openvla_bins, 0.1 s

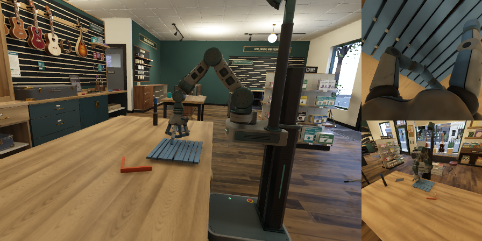R -24 120 1141, -5 99 9, -98 -7 21, 0, tips 0 -7 127, 115 0 145, 0 7 127, -119 0 143. Base. Camera 398, 4 -98 -21

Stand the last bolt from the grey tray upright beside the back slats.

128 130 127 128 126 127 0 128 128 128 128 128 128 128 128 128 128 128 128 128 128 128
